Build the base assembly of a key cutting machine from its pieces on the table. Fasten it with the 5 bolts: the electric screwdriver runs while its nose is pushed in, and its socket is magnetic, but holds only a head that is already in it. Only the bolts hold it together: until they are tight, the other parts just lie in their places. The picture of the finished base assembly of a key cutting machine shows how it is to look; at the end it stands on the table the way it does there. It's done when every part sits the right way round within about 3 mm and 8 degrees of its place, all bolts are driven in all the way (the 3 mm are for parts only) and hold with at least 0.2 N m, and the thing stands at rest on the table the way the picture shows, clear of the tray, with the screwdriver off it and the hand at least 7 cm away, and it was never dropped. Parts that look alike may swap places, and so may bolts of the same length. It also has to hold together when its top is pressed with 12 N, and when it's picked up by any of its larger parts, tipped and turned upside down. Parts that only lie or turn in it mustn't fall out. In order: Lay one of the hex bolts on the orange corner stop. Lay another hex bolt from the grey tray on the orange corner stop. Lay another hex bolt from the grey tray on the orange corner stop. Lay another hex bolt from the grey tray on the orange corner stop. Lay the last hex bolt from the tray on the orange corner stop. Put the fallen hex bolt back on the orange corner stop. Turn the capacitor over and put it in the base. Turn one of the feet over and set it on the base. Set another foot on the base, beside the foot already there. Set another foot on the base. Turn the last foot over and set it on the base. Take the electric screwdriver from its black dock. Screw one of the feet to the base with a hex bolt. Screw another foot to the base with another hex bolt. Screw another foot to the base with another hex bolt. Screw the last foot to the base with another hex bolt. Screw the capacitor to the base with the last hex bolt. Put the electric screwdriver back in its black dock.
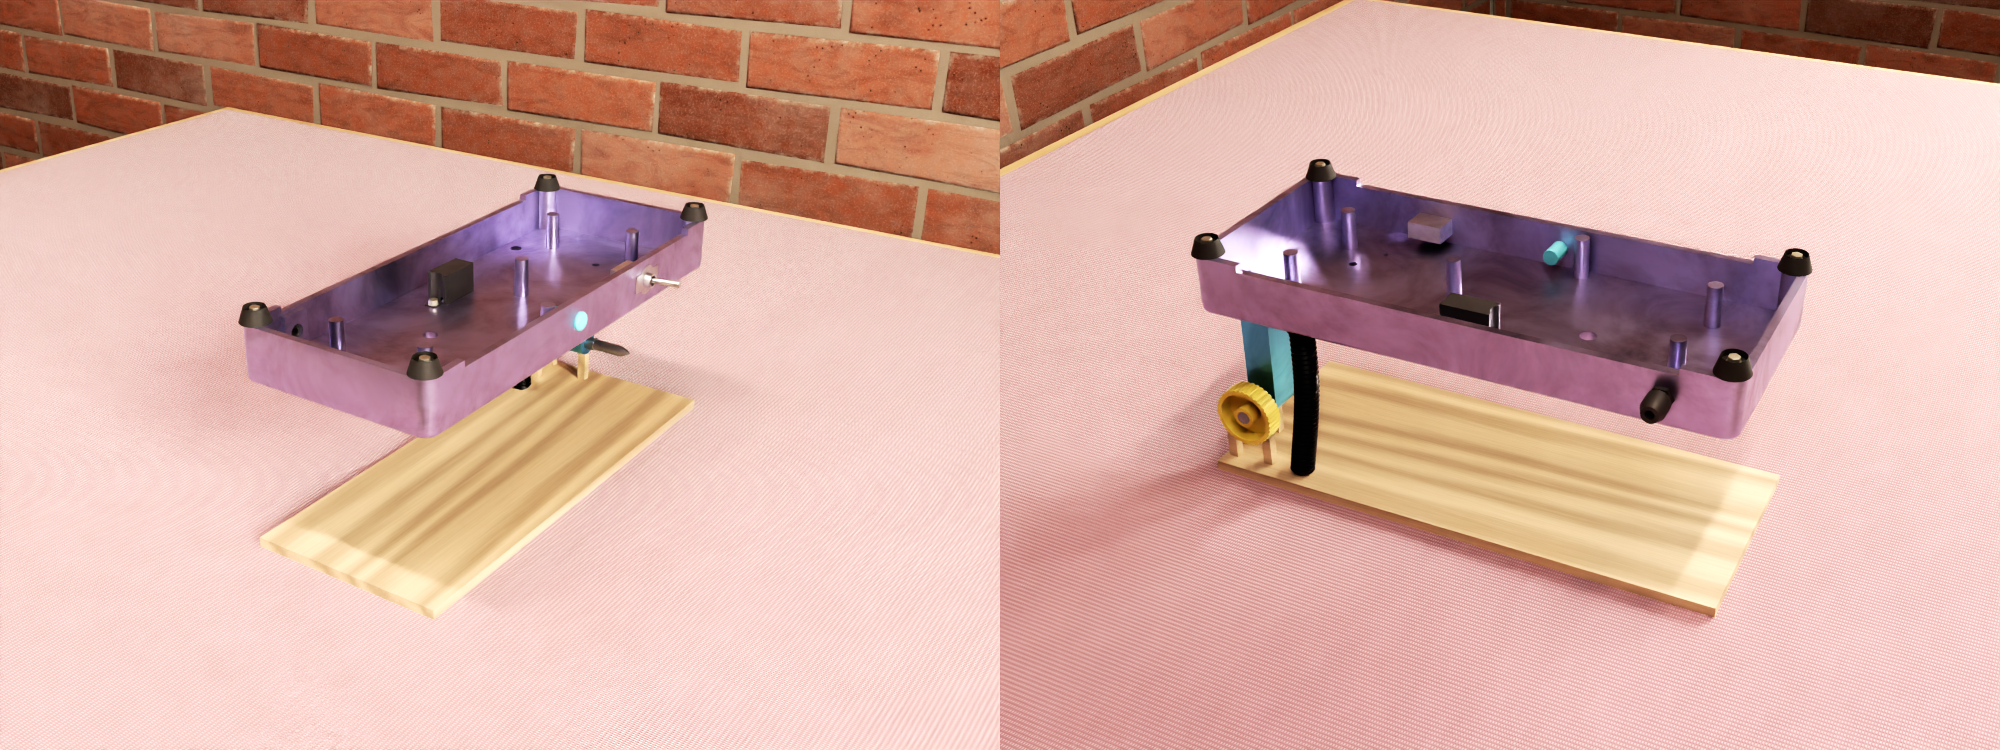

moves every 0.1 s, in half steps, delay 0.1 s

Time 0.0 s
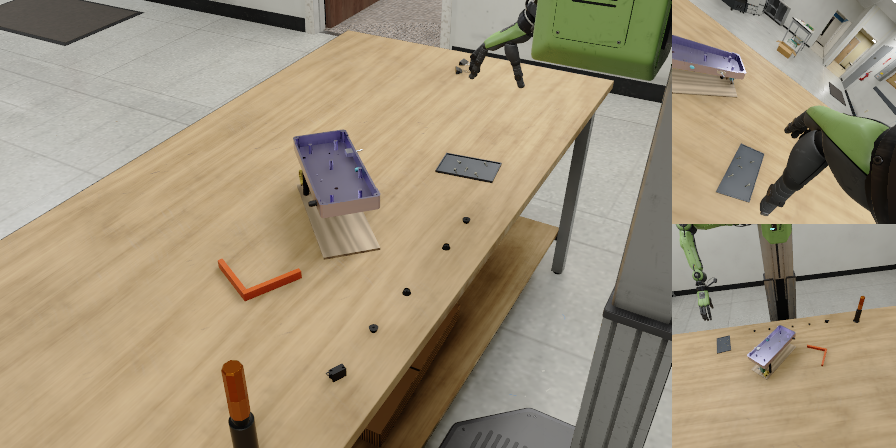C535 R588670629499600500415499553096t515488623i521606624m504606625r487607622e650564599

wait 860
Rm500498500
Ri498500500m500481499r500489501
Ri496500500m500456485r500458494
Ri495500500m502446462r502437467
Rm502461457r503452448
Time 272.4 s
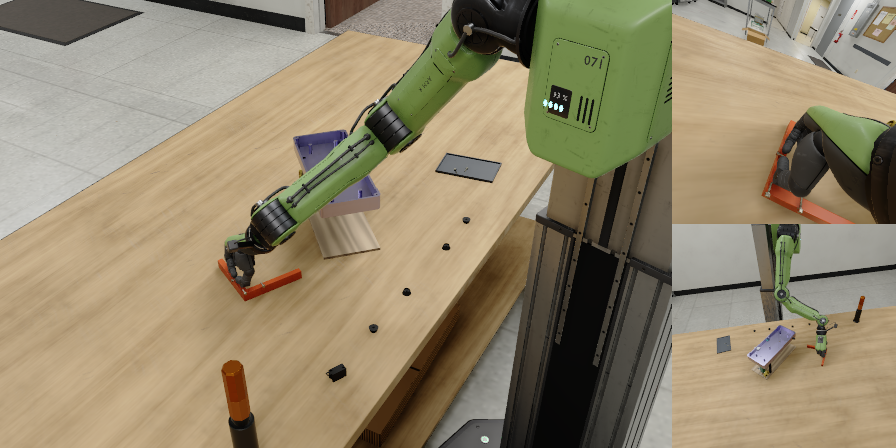C535 R441730523483598491447499585001t518533606i519555608m506544566r490542559e521649537

hold
hold
hold
hold
hold
hold
Rt501500500i500501501
hold
hold
hold
hold
hold
Rt499500500
Ri499502501
hold
hold
hold
hold
hold
hold
hold
Ri499501501
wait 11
Rt500501500
hold
hold
hold
Rt500499500
hold
hold
Rt500502500
Rt500503500
Ri499501502
hold
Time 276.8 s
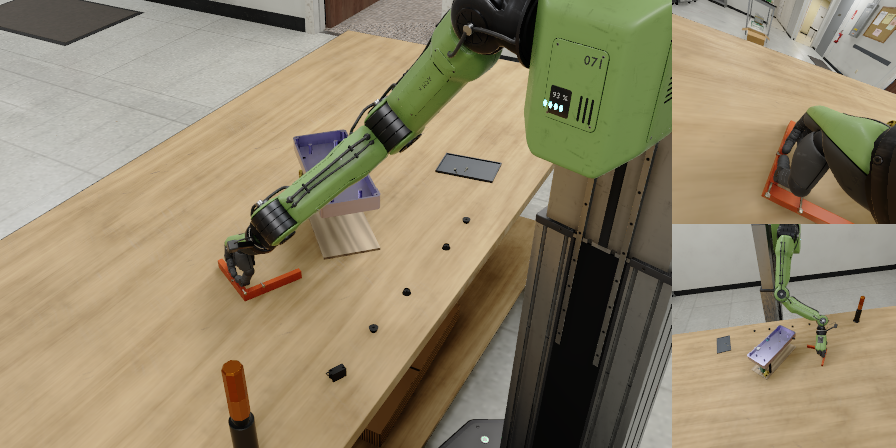C535 R441730523483598491447499585000t518536606i519555608m506544566r490542559e521649537

hold
hold
hold
Ri499502501
hold
hold
hold
hold
hold
hold
hold
hold
hold
hold
hold
hold
hold
hold
hold
hold
hold
hold
hold
hold
hold
hold
hold
hold
hold
hold
hold
hold
hold
hold
hold
hold
hold
hold
hold
hold
hold
hold
hold
Ri499502502
hold
hold
hold
hold
hold
hold
hold
hold
hold
hold
Ri499502501
hold
hold
hold
hold
hold
hold
hold
Ri499502502
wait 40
R500494500500502500500t500497500i498507501m500500502r500499502
R498476499503502503500i498508501m500501504r500499504
R496456500505504504500t499498501i499505500r500499505
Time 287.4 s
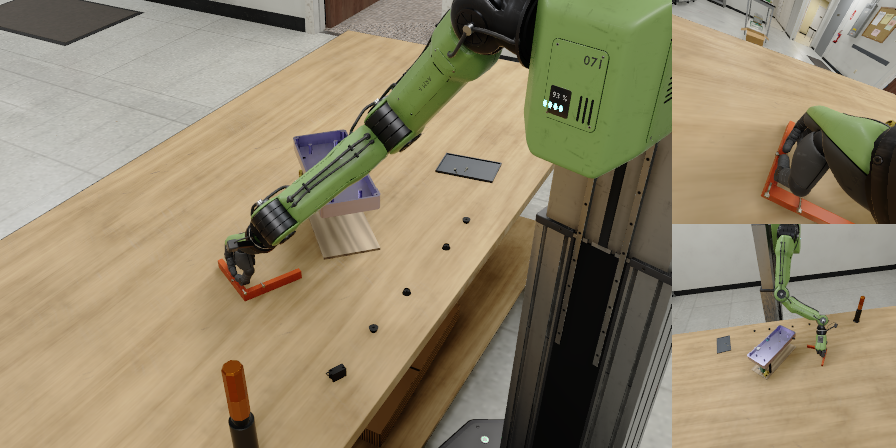C535 R441729523483598491448498585001t518535606i518560609m506544567r490541560e521649537

R494442498509506505500i500499499m500501503r500500504
R494430498511508506500m500500502
R494420498513510505500m500500502
R496418499513510505500m500500502r500500501
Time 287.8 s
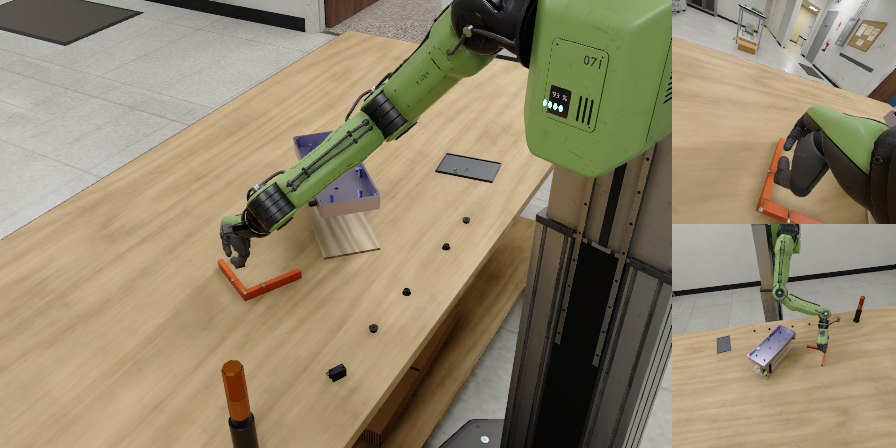C535 R439715523478598499452490587004t517534607i518561608m506545571r490541565e520645542

R499422497512510507500
R503430497511510506500m500500502
R505438498509508505500
R506448500509506505500m500499501
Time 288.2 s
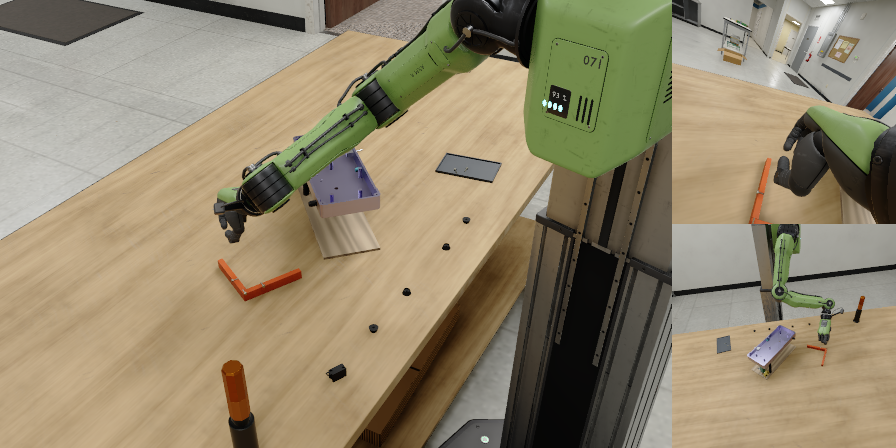C535 R439698523474596509460481589003t517534607i518561608m506544573r490540566e516640545

R506458500507506503500
R504472500
R503488499502502501500
hold
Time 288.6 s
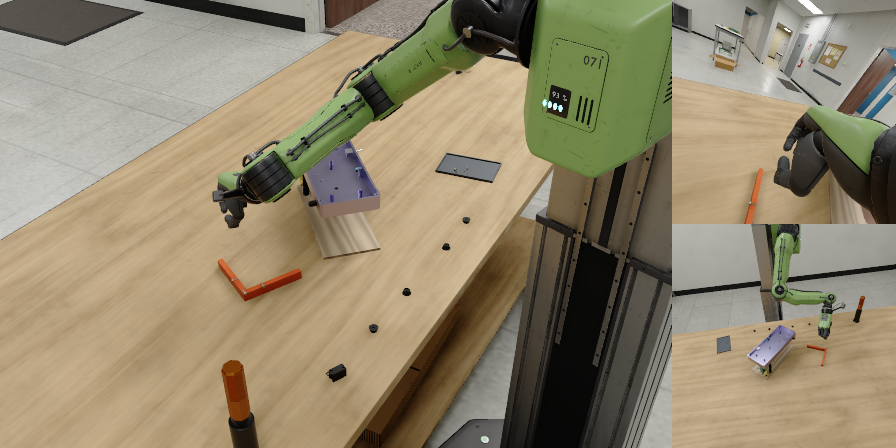C535 R440691523472595514463476590003t517534607i518561608m506543574r490540566e514637546

hold
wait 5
R502500501 B495500498
R503500503 B486500495
R505500510502502501500 B476500491
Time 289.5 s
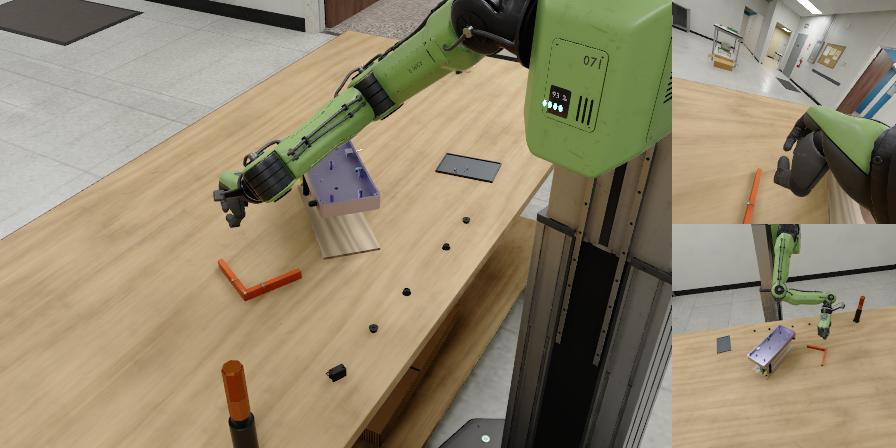C535 R441691525472595515464476590003t517534607i518561608m506543574r490540566e514637547

R509500516 B467500488
R508502518501504503500 B458501484
R507502515 B451501481
R508500514502502501500 B445501480
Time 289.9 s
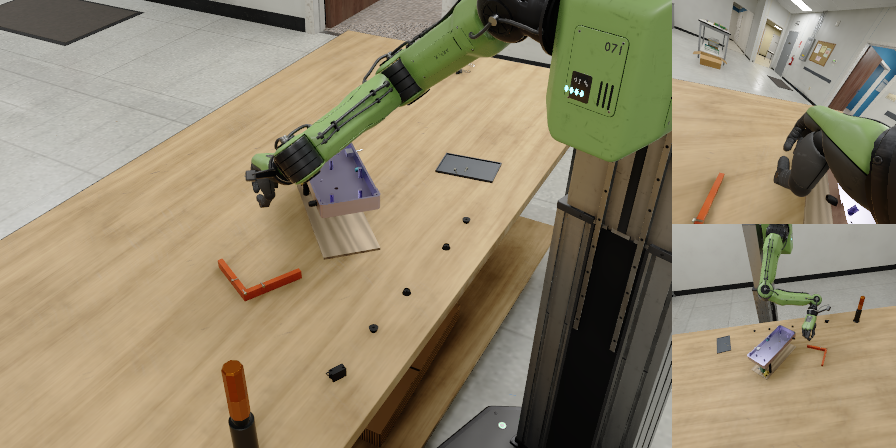C535 R456691545473595518470474592003t517534607i518561608m506543574r490540566e528637560

R505500508502502501500 B440501478
R505500508 B435501476
R505500508501502503500 B433502475
R504500506 B432502474
